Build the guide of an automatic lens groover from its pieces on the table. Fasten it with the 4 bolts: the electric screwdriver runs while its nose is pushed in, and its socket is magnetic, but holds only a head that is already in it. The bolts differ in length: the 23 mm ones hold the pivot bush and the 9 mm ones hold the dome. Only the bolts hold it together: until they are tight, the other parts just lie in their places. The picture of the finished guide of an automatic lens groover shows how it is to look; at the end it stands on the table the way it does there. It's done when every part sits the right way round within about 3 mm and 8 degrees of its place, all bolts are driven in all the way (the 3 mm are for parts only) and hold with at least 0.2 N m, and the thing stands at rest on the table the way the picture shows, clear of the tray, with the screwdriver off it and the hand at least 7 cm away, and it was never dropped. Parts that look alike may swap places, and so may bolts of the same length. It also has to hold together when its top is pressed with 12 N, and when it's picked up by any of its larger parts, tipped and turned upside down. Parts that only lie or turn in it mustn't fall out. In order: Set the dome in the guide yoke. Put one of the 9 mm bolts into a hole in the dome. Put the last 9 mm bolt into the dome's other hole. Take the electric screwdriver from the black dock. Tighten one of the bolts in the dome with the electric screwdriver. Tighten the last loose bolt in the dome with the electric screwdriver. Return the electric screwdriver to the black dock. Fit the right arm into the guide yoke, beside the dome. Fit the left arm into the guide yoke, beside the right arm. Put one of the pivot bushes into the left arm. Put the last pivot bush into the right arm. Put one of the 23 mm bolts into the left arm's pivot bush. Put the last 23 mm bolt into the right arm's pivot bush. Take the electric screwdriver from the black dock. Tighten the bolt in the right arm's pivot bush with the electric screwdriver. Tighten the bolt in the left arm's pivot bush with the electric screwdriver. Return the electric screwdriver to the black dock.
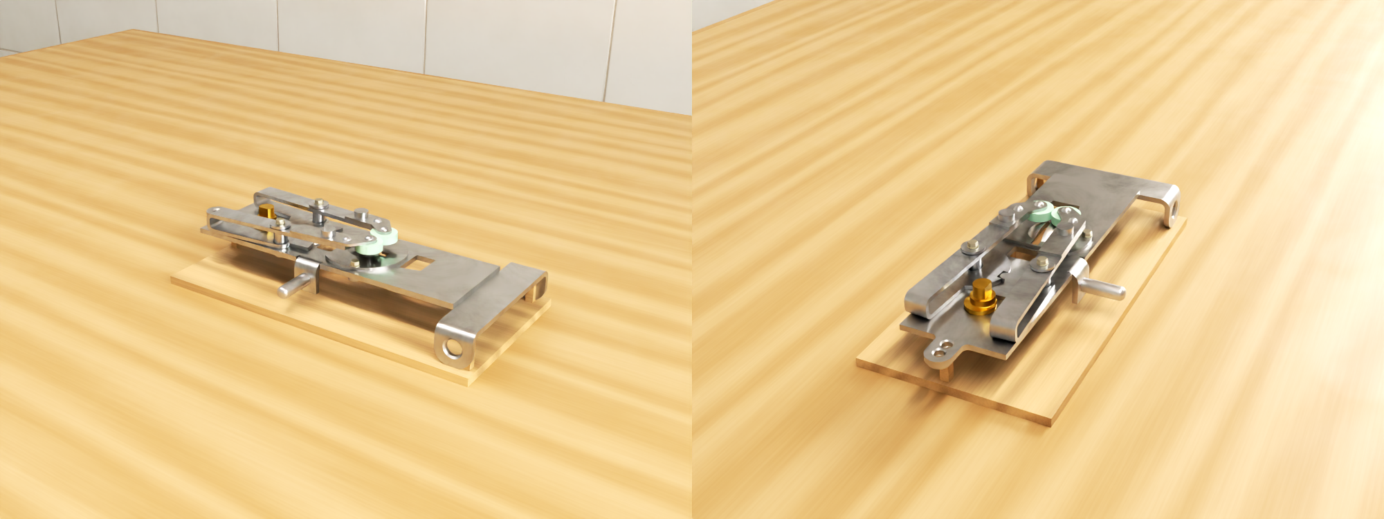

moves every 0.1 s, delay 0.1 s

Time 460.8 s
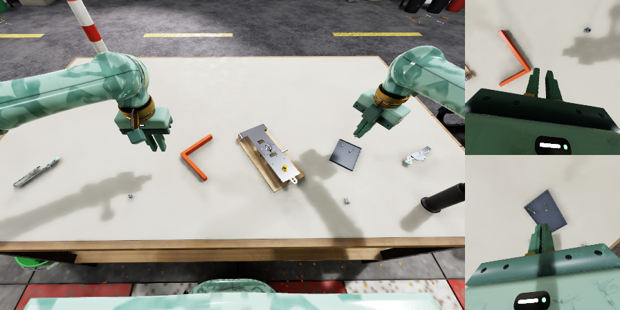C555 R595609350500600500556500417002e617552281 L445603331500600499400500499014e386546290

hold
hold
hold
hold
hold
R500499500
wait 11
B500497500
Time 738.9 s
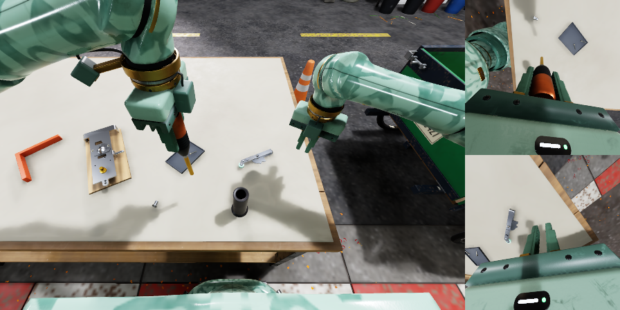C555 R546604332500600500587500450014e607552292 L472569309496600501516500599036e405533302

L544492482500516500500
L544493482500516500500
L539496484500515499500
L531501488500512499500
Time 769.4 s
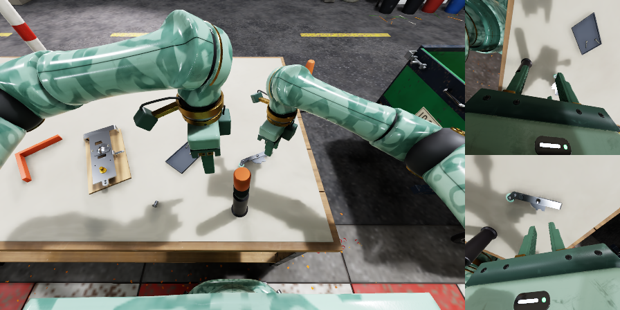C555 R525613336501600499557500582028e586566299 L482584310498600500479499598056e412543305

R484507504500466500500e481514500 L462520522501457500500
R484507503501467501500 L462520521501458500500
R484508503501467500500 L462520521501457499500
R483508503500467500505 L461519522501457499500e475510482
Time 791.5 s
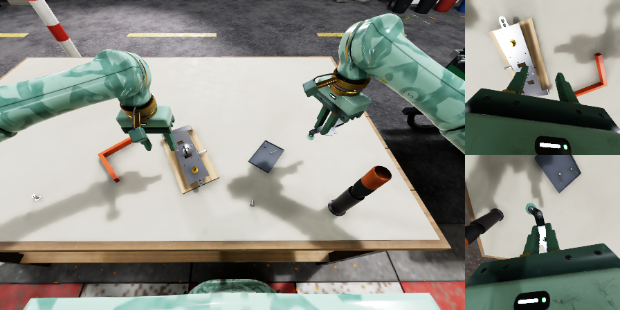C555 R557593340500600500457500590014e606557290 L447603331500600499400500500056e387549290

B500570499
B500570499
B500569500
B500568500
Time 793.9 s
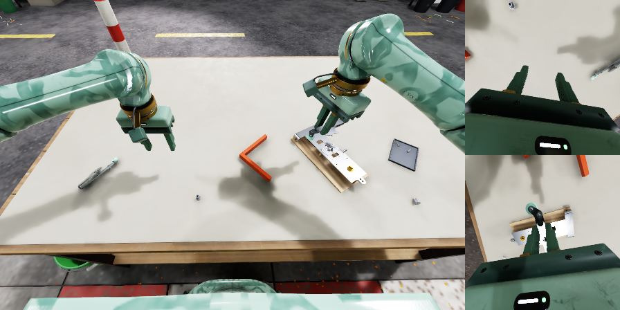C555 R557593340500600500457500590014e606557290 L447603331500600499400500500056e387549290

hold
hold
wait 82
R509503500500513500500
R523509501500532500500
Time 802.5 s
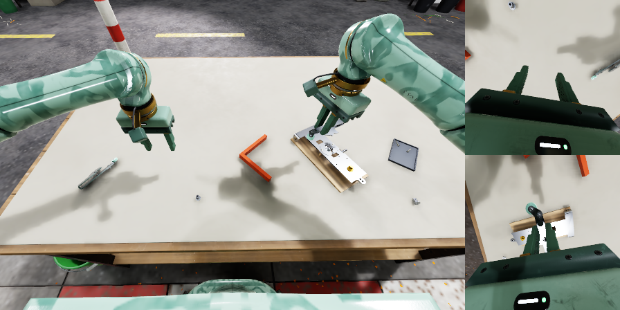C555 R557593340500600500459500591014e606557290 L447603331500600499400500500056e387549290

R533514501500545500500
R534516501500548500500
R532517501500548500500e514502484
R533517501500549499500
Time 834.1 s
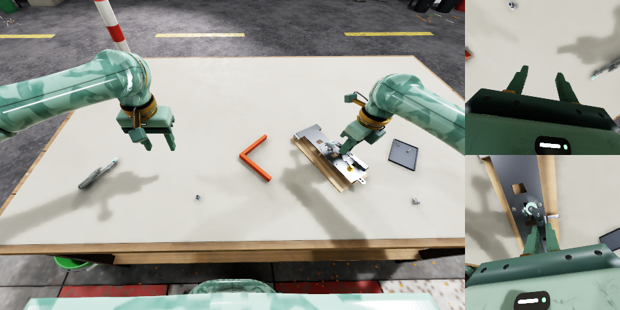C555 R586619341500600500585500553014e618561275 L447603331500600499400500500056e387549290

R500499499
hold
hold
hold
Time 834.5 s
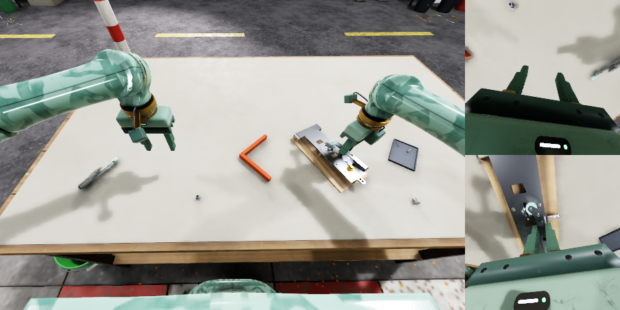C555 R586619341500600501585500553014e618561275 L447603331500600499400500500056e387549290

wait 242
R500498499
R500495499
R499494499
R498497500501500501500
R498499500502500502500
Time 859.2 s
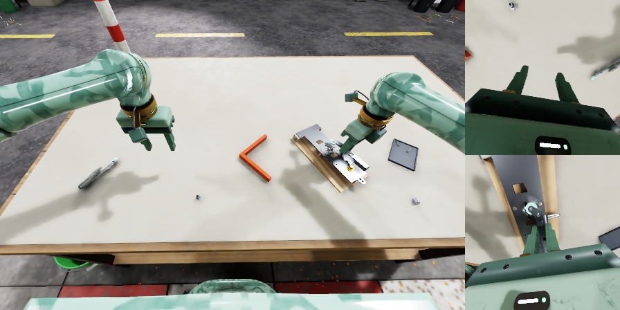C555 R586618341500600501585500553014e618561275 L447603331500600499400500500056e387549290

hold
hold
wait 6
R500500500
R500502500
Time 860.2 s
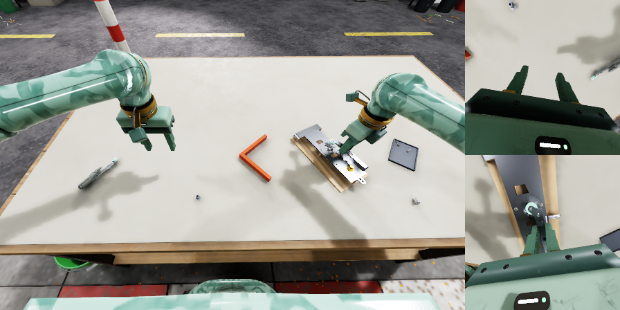C555 R585618341498600502585500553014e619561275 L447603331500600499400500500056e387549290

R500504500
R499504500
R499503500
R500503500
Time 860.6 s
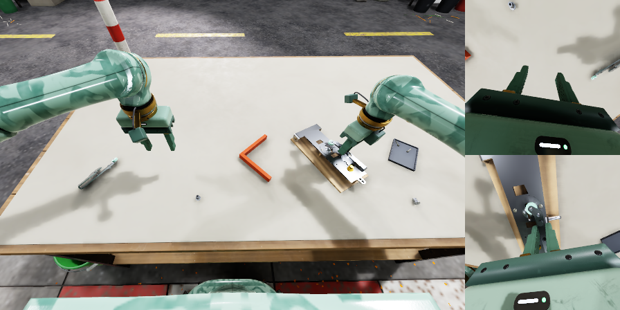C555 R585620341498600502585500553014e618562275 L447603331500600499400500500056e387549290

R500503500
R500503499
R500499500
hold
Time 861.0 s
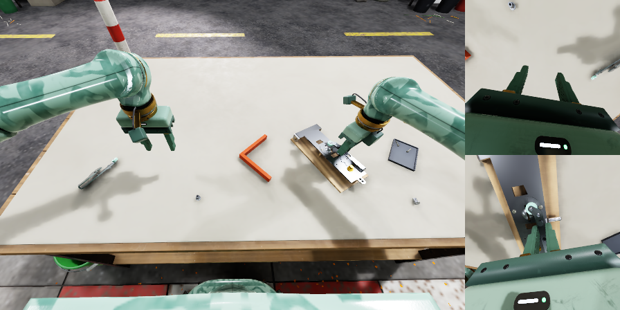C555 R585621341499600502585500553014e618562275 L447603331500600499400500500056e387549290

hold
hold
hold
R500499499
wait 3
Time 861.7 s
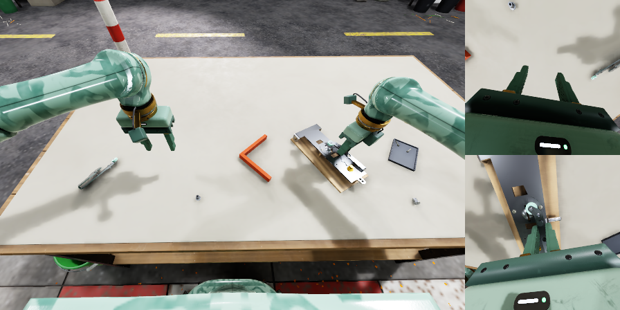C555 R585620341498600502585500553014e618562275 L447603331500600499400500500056e387549290

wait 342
R500499498501499501500
R500500498
hold
R500502499
hold
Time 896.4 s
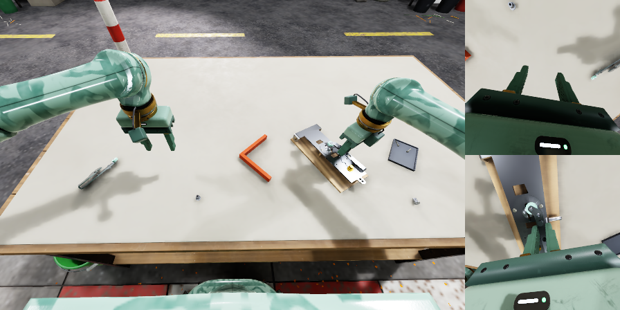C555 R585620341497600503584501554014e619562274 L447603331500600499400500500056e387549290

R500499500
hold
hold
R500499499
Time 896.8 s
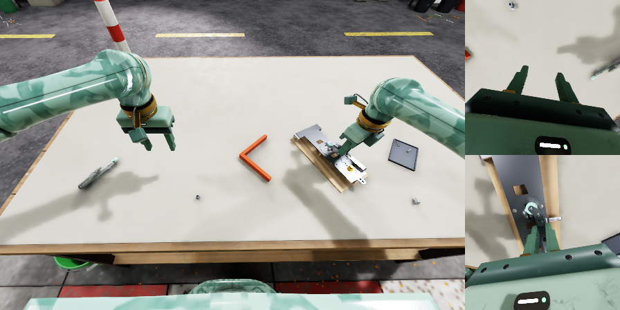C555 R585620341497600503584501554014e619562274 L447603331500600499400500500056e387549290

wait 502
R500500499
R500500499500500499500
R500501500499501499500
hold
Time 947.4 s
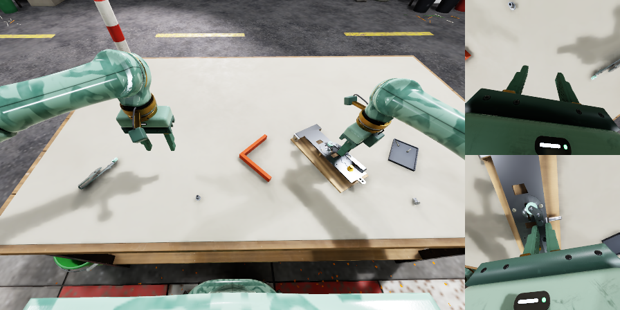C555 R585621341498600502585500553014e618562275 L447603331500600499400500500056e387549290

R500500500
hold
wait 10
R500500499500500500514
R500500499500500500508
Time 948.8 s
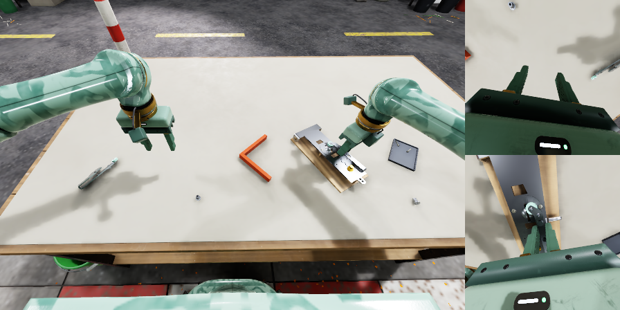C555 R585621341498600502585500553015e618562275 L447603331500600499400500500056e387549290

hold
hold
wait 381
L499500499500499500497
R500497500 L486503497496487501507
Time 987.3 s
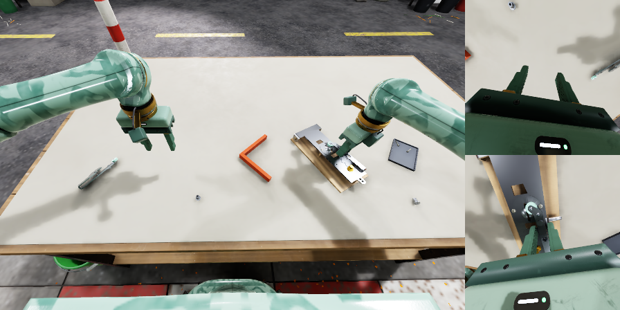C555 R585621341498600502585500553022e618562275 L447603331500600499400500500053e387549290

R501493500 L469507493491469503497
R500490499 L457510491488458504500
R500489499 L454512490487455505497
R500488499 L455511490487455505500
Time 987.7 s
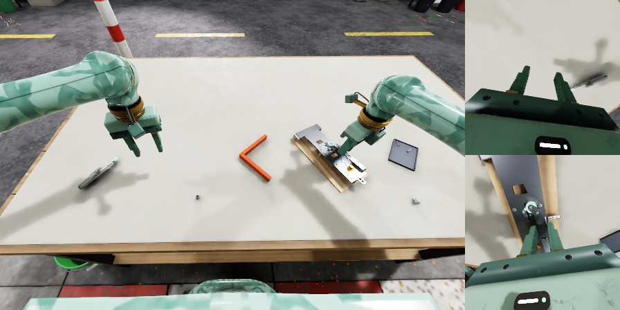C555 R585618341498600502585500553022e619561275 L433606329500599485411493455046e381547285

R501488497 L456511490487455505496
R499488495500496500500 L456511490487456505500
R498488494500491499500 L455510490487455505497
R499488494500487499500 L455510491487455505500
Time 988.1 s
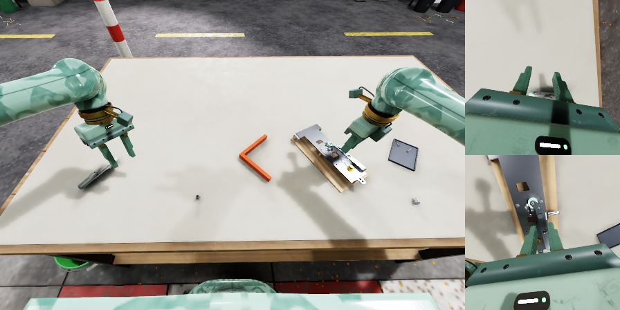C555 R585613339498600502582500557022e620558274 L414611325509594468459475412039e375545278

R499488493499484499500 L457509492488456505497
R499488493499482499500 L456510493487455505500
R498488492499482499500 L455510494487456504496
R499488492499483499500 L456511495488456504500
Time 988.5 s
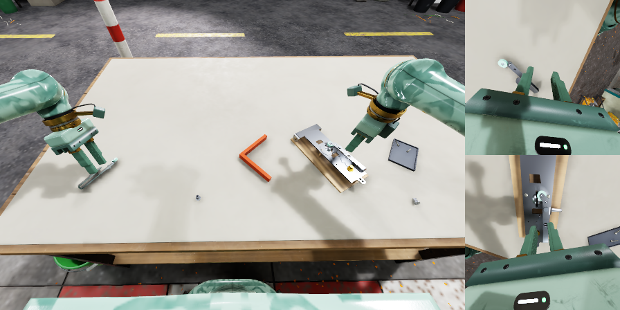C555 R585608337500600501566499575022e621556273 L395616322527589462523456413032e371546273

R499489491499483500500 L456511496488456505500
R500492493499487500500 L468509497491468504500
R500496496500493500500 L483505498495482503500
L494502499
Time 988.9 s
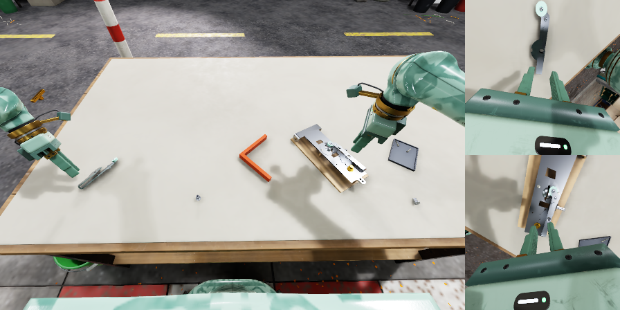C555 R585604334500600500550500587022e623555272 L380620320542585467564447444033e371548272

L499500499500499500500
R500499500
L500499500
hold
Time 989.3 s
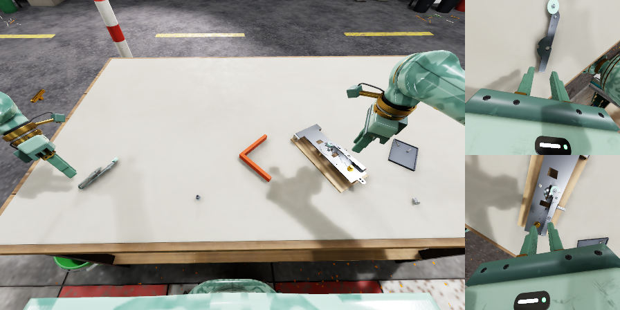C555 R585604334500600501548500588022e623555272 L378620320543585468567447449033e371548271

hold
hold
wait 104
L501502498500500500496
L506511493
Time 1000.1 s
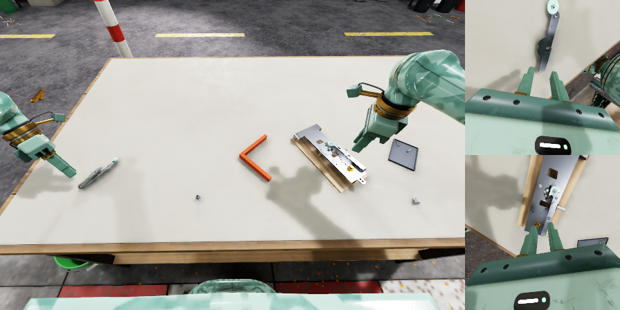C555 R585604334500600500548500588022e623555272 L378620320543585468567447448033e371548271

L510518489e497502494
L510518490500500501500
L508514493
L505509496
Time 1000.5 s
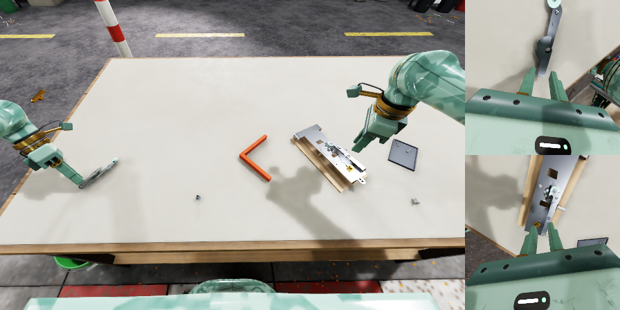C555 R585604334500600500548500588022e622555272 L382627317542585468567447448029e370550269

L502503498
L502503498500501499472
hold
hold
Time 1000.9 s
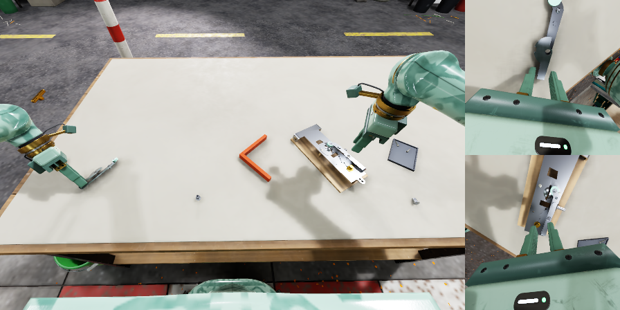C555 R585604334500600500548500588022e622555272 L383629316542585468567448448014e370550269

hold
hold
hold
hold
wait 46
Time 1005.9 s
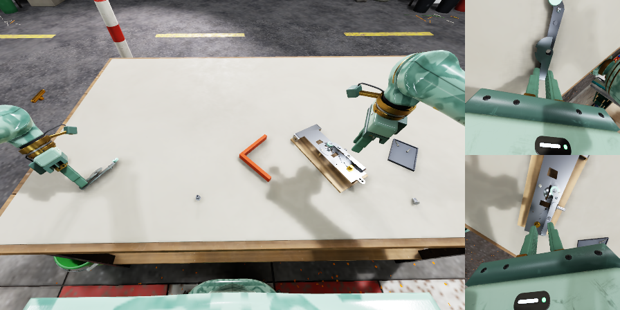C555 R585604334500600500548500588022e622555272 L383629316542585468567447448014e370550269

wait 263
R498499499500500501500
R481495498498500509500 L497493502
R461490496497500520500 L495484505
R452487494497500525500 L506479505502499497500
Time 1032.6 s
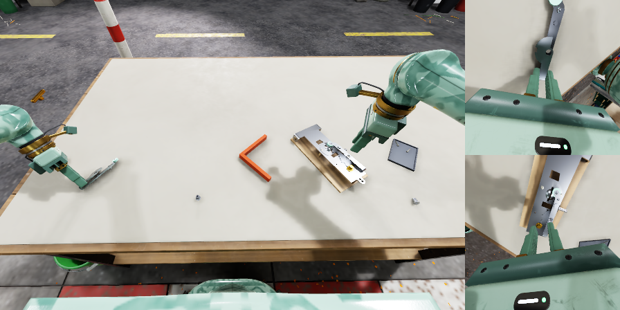C555 R581603333495600499548503588022e622555272 L382628316542585468567447448014e370550269

R451487492497500526500 L522478502504499493500
R450488493496500527500 L534478500505498490500
R450489495496500527505 L540480499506498489500
R451487496496500527500 L544480498507498488500
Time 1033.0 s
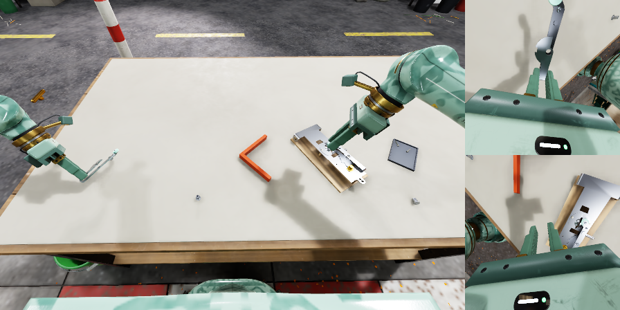C555 R558598330454589493542528587024e620560273 L392618318551582474563444446014e366546263

R453484494496501527497 L547480496507498488500
R455483494497501527500 L548480497507498488500
R455484495497501527500 L548480498507498488500
R455485495496500527500 L547480498507498487500e497496493
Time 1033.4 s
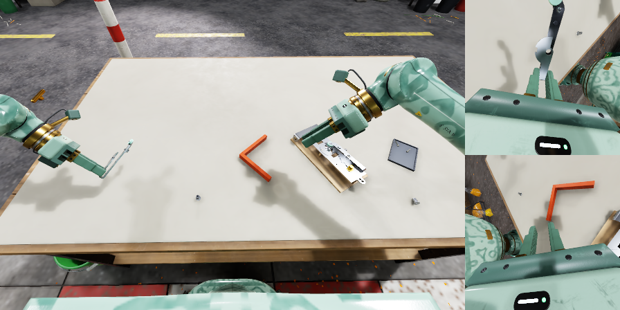C555 R540592328427568490530544585024e618565273 L410611317563576483556441442014e364545259

R456484495496500526500 L545479496507498487500
R456483495497501527500 L546479494507498488500
R456483495497501527504 L545480494507499488500
R456483494497501526500 L543481496507499488500
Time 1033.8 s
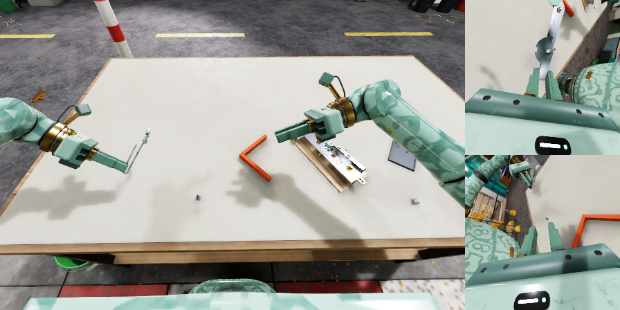C555 R521585326407534487510557582024e611577273 L430602315575566492547438437014e363544255

R456481494496501526500 L543481498507498488500
R458480494496501527497 L544480498507498488500
R461482496497501526500 L545480498507498488500
R465487497498500519500 L546481497507498487500e504505510
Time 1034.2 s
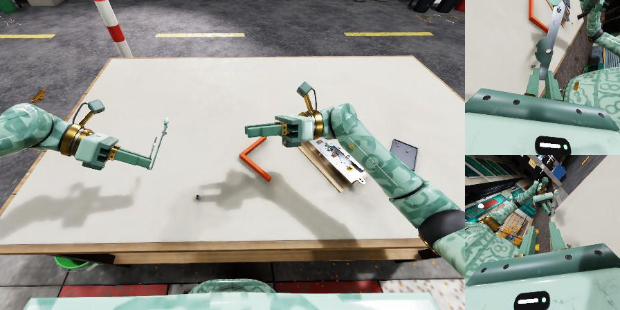C555 R502577324401496487487561578025e596592272 L448594314585553499538438432014e363546256

R471491498498500511500 L545481495507498488500
R476494498499500505500 L545480495507498488500
R480495498 L544481495507498488500
R486496498 L532486497505499491500e508515510
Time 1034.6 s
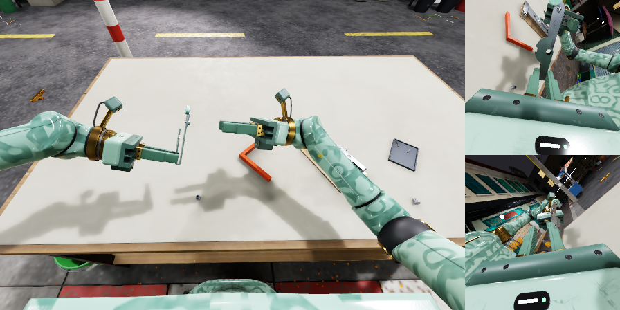C555 R488572323404476487475559577025e581600272 L470585312594535507528439426014e366550262

R493498498 L516492499
L506496500501499498500
R499500499
hold
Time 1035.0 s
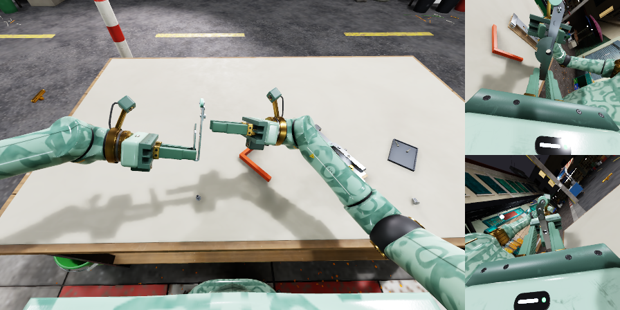C555 R485572323404476487475559577025e580600273 L476583312595529509525440424014e368553264

hold
hold
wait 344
R498499500500500501500
R491496500500499502500
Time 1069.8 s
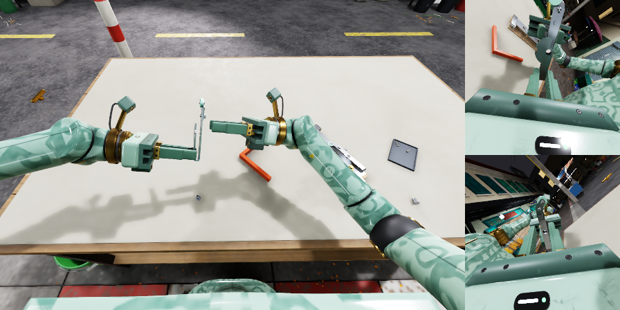C555 R485572323404475487475559577025e579600273 L476583312595529509525440424014e368553264

R485495499499498502500
R485495498
R489497498500499501500
R495499498
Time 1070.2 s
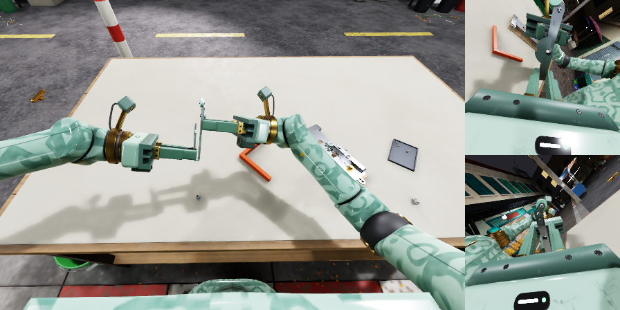C555 R479570322405473486472559576025e576600274 L477583312595529509525440424014e368553264

R499500499500500500500
hold
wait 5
R500499499500500500476
hold
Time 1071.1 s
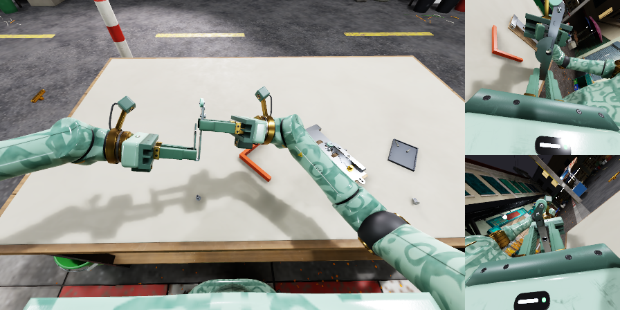C555 R479570322405473485472559576025e574600275 L476583312595529509525440424014e368553264

hold
hold
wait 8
L500499499500500500522
hold
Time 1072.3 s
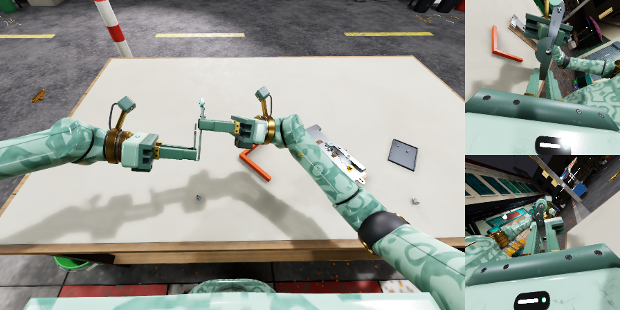C555 R479570322405473485472559576014e574600274 L476583312595529509525440424014e368553264

hold
L500500500
hold
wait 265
R505501500 L497498499
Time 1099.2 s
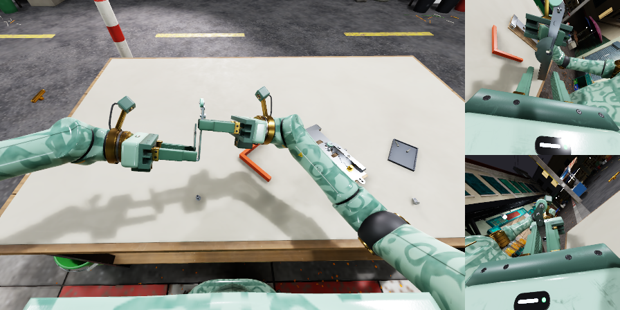C555 R479570322405473485472559576014e574600274 L476583312595529509525440424036e368553264

R515503501 L489496498
R526507503500501496500 L485496497501502501500
R533513505498503486500 L486500496503505503500
R538517507496505478500 L491505496507510506503
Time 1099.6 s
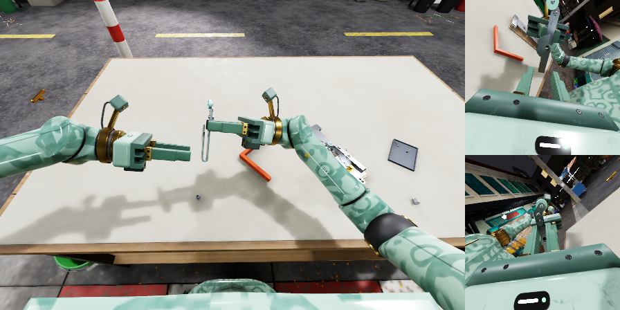C555 R486573323403478487476561576014e584598273 L472581311595530508524441423036e366551260

R543519508496506474500 L496510496512517511500
R546520508496507473500 L500513495515522515494
R546520507496507472500 L502516494516524516500
R545521506495506472500 L502519493517524517500
